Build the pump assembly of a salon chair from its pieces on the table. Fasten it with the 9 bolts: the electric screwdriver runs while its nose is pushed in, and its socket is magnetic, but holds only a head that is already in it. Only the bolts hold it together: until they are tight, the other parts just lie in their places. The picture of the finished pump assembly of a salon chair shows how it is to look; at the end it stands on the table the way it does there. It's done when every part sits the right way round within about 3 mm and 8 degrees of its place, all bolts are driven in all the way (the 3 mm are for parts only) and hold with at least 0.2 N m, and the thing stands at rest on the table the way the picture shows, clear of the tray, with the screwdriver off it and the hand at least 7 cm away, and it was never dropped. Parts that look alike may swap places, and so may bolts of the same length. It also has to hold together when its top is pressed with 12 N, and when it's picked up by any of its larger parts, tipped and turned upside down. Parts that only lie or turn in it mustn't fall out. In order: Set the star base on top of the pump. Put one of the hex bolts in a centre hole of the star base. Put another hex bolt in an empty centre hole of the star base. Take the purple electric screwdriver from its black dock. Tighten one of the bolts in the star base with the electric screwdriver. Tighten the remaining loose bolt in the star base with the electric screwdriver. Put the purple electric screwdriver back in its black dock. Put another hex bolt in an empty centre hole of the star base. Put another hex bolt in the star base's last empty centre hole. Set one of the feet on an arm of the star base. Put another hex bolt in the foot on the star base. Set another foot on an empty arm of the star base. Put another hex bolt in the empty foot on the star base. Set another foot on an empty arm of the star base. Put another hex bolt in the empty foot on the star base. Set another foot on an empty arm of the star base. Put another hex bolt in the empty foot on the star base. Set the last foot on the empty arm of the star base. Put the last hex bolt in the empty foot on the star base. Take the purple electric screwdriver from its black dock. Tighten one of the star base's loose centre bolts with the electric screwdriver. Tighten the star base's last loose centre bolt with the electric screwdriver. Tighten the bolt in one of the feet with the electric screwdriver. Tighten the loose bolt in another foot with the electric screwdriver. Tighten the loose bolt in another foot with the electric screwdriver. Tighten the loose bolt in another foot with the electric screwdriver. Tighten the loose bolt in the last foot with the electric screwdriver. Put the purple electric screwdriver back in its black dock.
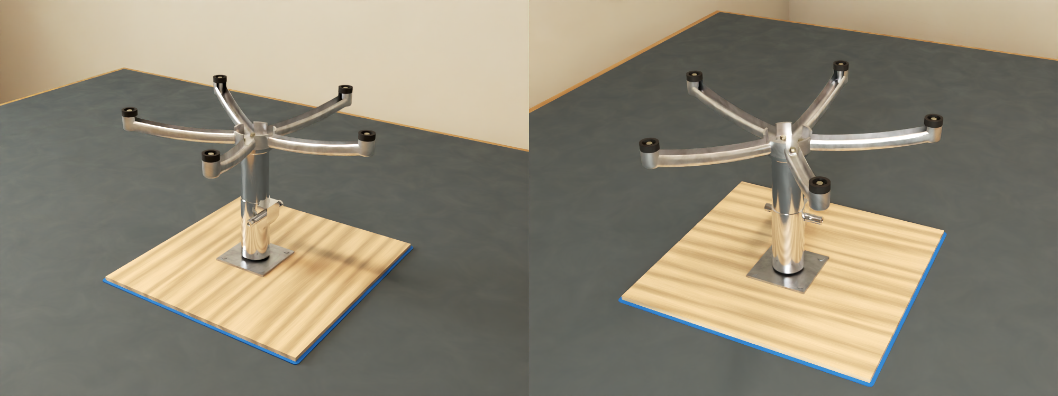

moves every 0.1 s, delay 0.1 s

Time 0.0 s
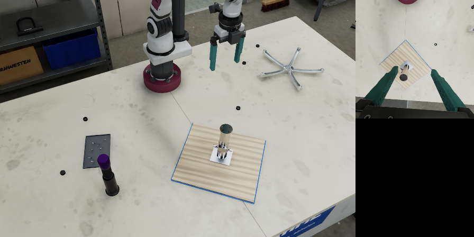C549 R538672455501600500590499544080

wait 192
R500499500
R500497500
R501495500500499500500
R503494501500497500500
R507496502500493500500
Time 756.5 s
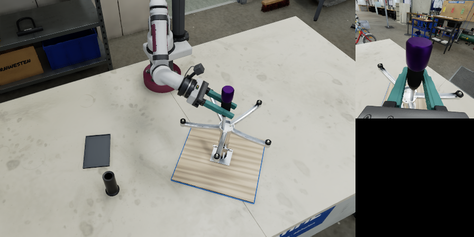C549 R543688418589536471469499405031

R499495500
R500492500
R505487501
R511486503
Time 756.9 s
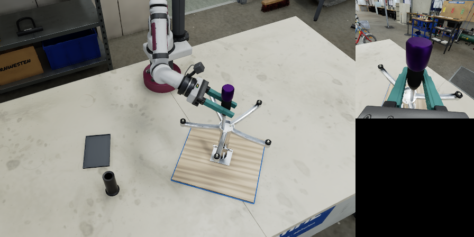C549 R543686418588537471469499405031

R515489504500499500500
R516493504
R514498504500499500500
R509501503
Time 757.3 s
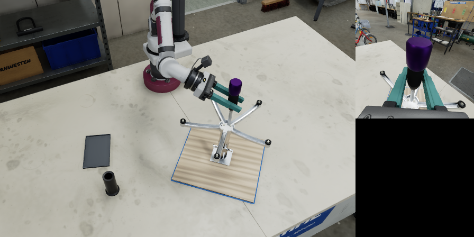C549 R549681420588537472470499405031

R504502502
hold
hold
hold
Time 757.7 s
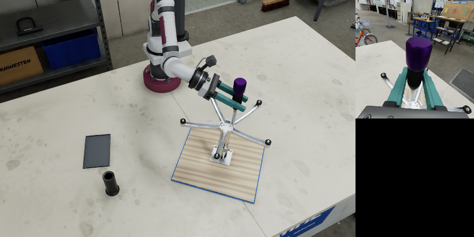C549 R552682421589537472470498404031

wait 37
R500500500
R500501501
R499502502
R498502502
R497503502
R497504502
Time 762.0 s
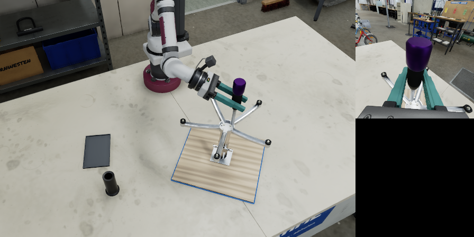C549 R551683421589537472470498404031

R498504501
R499504501
R499503501
R499503500
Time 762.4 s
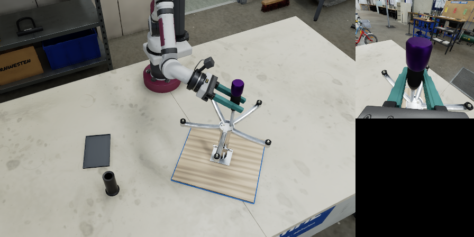C549 R550685422589537472470499404031

R499503500
R500503500
R500502500
R500503500
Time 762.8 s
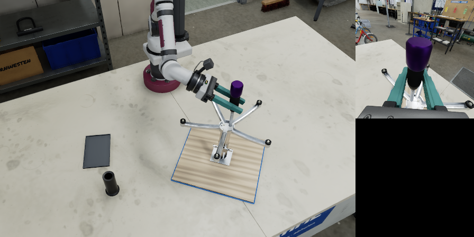C549 R550686422588537472470499404031

R500503500
R500503500
hold
R500503500
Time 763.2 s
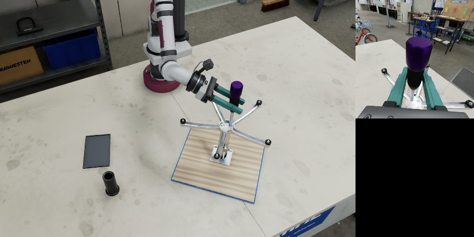C549 R550686422589537472470499404031

hold
hold
hold
hold
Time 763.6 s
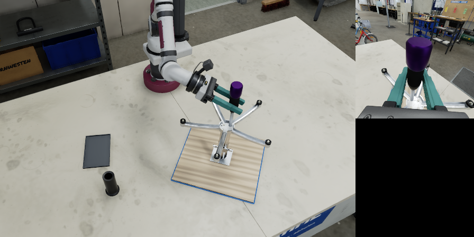C549 R550686422589537472470499404031

hold
R500503501
hold
R500503500
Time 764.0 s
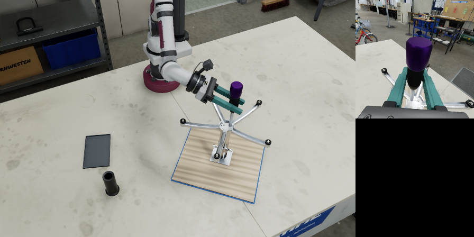C549 R550687422589537472470499404031

R500504500
hold
hold
hold
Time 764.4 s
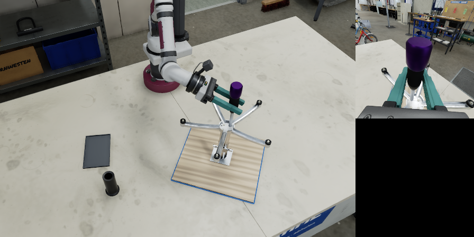C549 R550687422589537472470499404031

hold
R501504500
hold
R500504500
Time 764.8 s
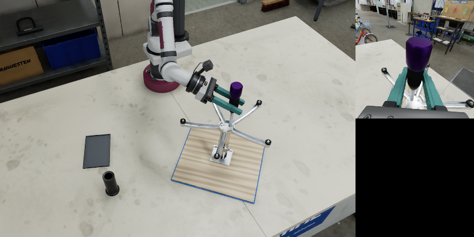C549 R550687422589537472470499404031

hold
hold
hold
R500504500
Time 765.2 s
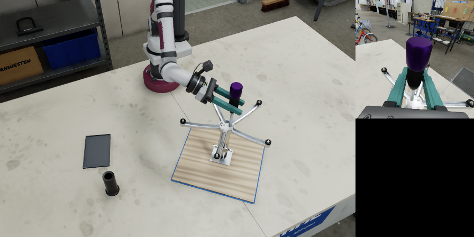C549 R550687422589537472470499404031

hold
hold
hold
R500504500
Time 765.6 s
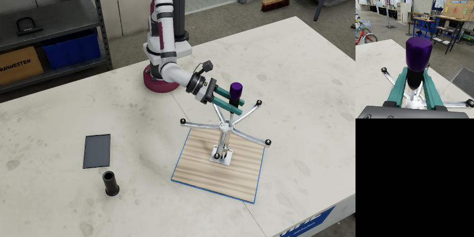C549 R550687422589537472470499404031

hold
hold
hold
hold
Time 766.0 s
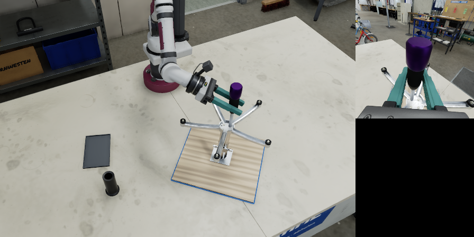C549 R550688422589537472470499404031

hold
hold
hold
hold
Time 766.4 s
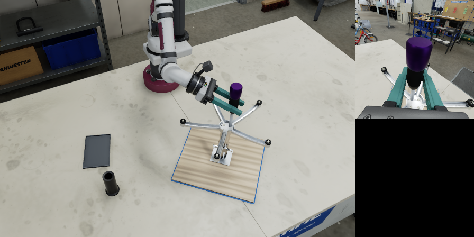C549 R550688422589537472470499404031

hold
hold
R500504500
R500503500
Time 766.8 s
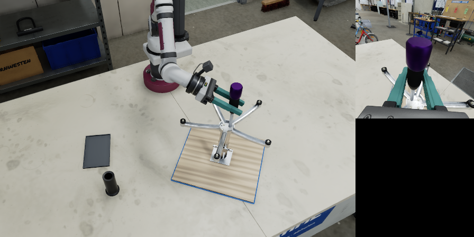C549 R550688422589537473471499404031

hold
hold
hold
hold
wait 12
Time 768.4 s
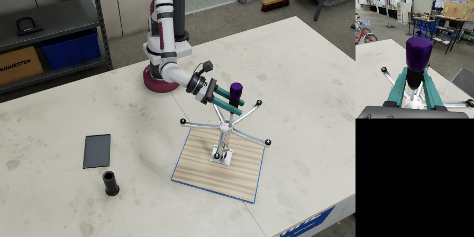C549 R550688422589537472470499404031

hold
hold
hold
hold
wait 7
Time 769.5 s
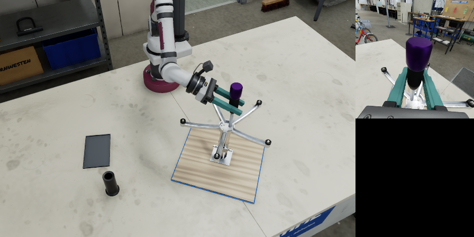C549 R550688422589537472470499404031

hold
hold
hold
hold
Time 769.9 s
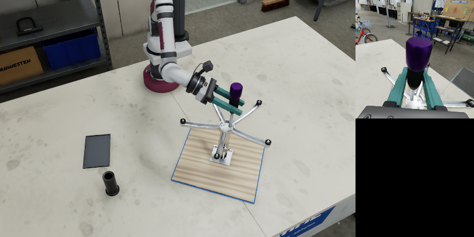C549 R550688422589537472470499404031

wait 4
R500502500
R500500500
R500497500
R500494501
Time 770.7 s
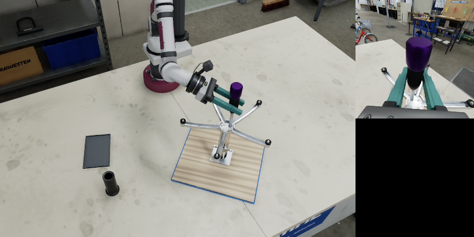C549 R550687422589537472470499404031

R499490504
R497484508500498500500
R495482516500496500500
R493481525500494500500
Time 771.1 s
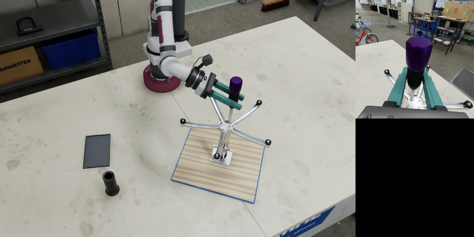C549 R549682424589537473472498404031

R490483534500492500500
R487484540501490500500
R485487543501489500500
R484489543501489500500
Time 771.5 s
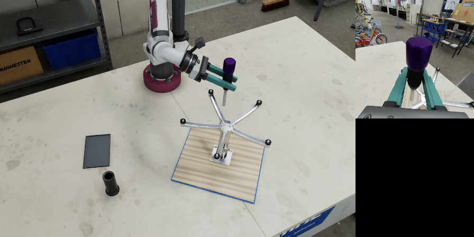C549 R544675439591537483482498402031

R486493538501490500500
R489496531501491500500
R493499521501493500500
R496500512
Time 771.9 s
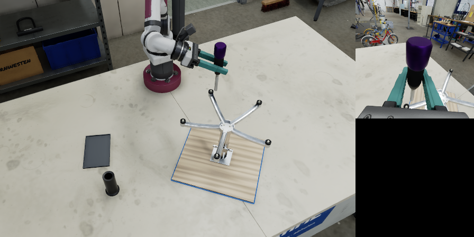C549 R539673454593537494494498400031

R498500505501498500500
R499500502
hold
hold
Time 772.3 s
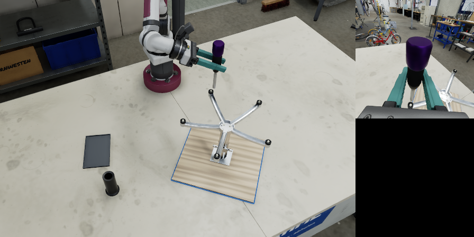C549 R538673456593537497497499400031

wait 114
R498500501
R497501501
R497503500
R496504500
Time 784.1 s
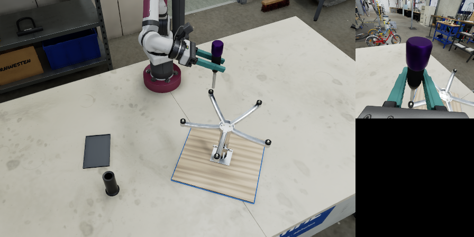C549 R537673456593537497497499400031

R496504500
R497504500
R498504500
R498503501
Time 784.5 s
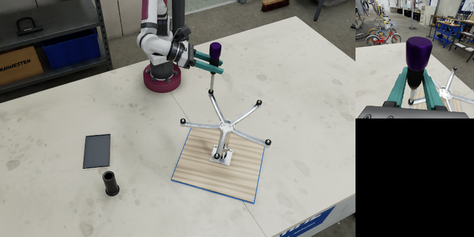C549 R536675456593537497497499400031

R499503501
R500502500
R500501500
R500501501
